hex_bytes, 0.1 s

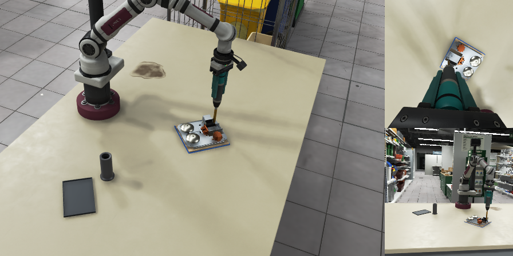R 157 887 1273, 0 100 -1, -72 -1 -69, 33. Camera 1820, 4 64 77, 100 -7 0

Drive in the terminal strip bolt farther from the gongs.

80080080080080080060F
